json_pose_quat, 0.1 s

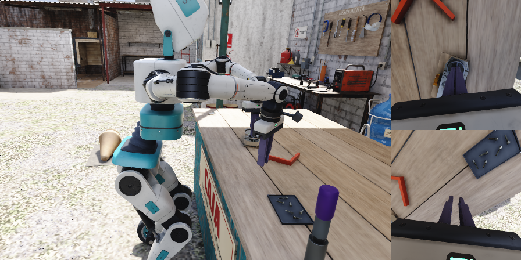R 434 -336 96, 0 15 -99, -68 -73 -11, 17. L 494 55 67, 0 -1 -100, -98 -21 0, 1. Base. Camera 166 -1172 479, 2 95 -31, 100 -2 3
{"right": {"position": [0.434, -0.336, 0.096], "rotation": [0.069, -0.929, 0.363, 0.025], "gripper": 0.017}, "left": {"position": [0.494, 0.055, 0.067], "rotation": [0.001, 0.777, -0.629, 0.003], "gripper": 0.001}, "base": [0.000, 0.000, 0.000]}

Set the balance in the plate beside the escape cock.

{"right": {"position": [0.434, -0.385, 0.092], "rotation": [0.015, -0.900, 0.436, 0.007]}, "left": {"gripper": 0.000}}
